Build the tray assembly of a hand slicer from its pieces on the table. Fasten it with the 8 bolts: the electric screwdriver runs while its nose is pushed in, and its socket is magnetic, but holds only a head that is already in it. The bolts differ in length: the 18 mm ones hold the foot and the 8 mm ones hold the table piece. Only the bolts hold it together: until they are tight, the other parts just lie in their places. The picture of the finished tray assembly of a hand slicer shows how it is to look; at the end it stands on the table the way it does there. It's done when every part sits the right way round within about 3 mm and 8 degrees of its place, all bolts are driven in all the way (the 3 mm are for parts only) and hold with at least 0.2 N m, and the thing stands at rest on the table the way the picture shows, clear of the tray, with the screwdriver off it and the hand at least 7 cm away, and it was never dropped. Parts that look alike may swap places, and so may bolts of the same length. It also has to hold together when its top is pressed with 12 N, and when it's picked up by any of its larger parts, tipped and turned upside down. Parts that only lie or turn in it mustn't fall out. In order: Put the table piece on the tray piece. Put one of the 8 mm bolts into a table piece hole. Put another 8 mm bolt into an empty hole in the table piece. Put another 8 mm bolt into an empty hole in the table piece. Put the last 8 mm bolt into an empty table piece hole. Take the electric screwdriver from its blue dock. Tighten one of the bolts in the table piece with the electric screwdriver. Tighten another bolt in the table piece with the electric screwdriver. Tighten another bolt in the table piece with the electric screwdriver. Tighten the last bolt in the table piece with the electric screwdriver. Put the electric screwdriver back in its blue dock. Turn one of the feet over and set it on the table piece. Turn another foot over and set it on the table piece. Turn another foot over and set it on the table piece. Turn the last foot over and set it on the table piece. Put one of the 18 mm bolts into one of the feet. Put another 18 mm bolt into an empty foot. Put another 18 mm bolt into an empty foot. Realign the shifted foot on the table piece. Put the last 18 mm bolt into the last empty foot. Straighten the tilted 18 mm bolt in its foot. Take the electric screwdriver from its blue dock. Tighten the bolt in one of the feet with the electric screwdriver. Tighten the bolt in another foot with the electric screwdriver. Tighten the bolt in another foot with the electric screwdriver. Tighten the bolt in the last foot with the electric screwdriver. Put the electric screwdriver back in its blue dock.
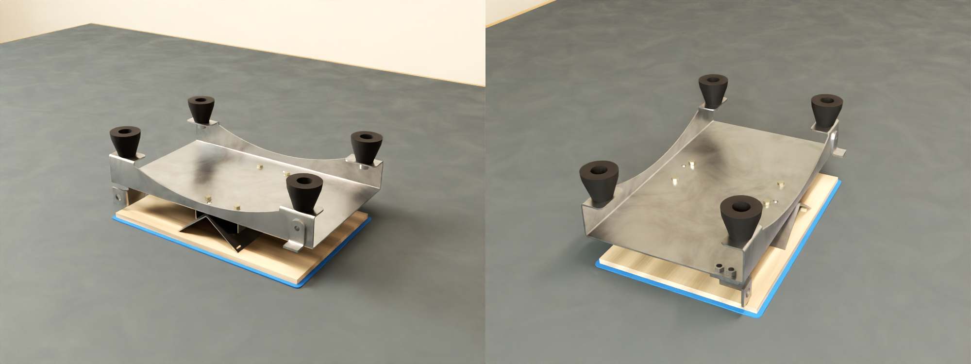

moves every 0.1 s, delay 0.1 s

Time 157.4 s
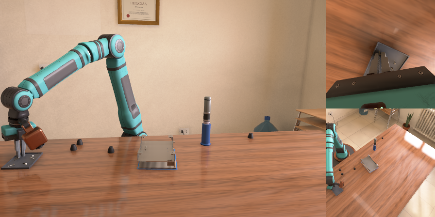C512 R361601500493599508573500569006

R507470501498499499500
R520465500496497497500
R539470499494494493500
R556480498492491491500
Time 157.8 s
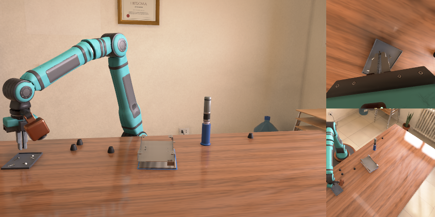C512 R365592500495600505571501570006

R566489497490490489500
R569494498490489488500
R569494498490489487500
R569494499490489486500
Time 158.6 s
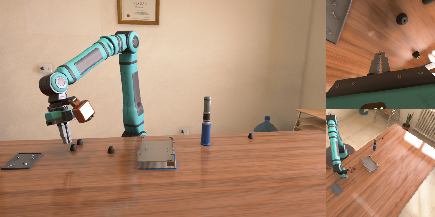C512 R412586499525596486551500586006

R572497499492489485500
R571495500493489485500
R570493501494489484500
R569493502494489484500
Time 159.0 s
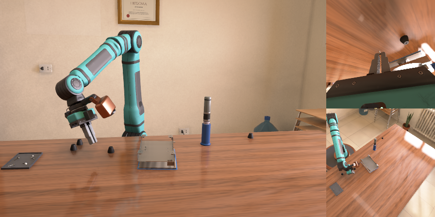C512 R437586499543589483538500592006

R568494502495489484500
R569494501495489484500
R569493500496489483500
R571493500496489483500
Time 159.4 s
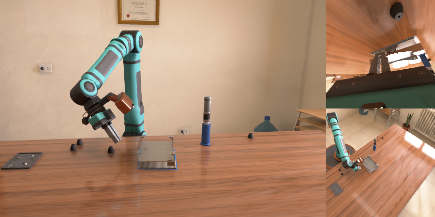C512 R458584500558580484527499596006

R571493501496488483500
R571494502497488483500
R569495502498489483500
R564496501499490484500
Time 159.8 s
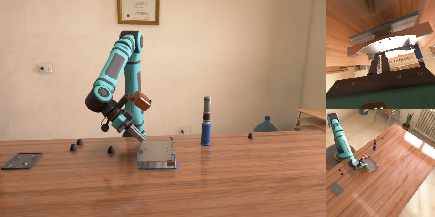C512 R485582500576564492511499599006

R557498502499491486500
R545504502499492489500
R530511502500495492500
R516515501500497495500
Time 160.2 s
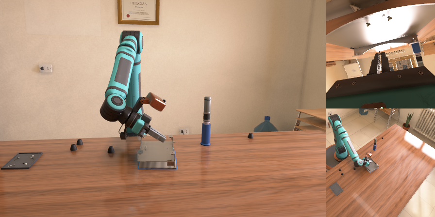C512 R504582500586552500500499600006

R507514501
R502511501
R501507502
R501504502
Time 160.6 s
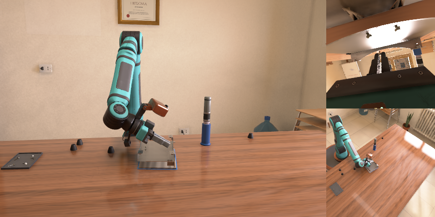C512 R507587500587549502499499600006

R501502501
R501501501
R500500501
hold
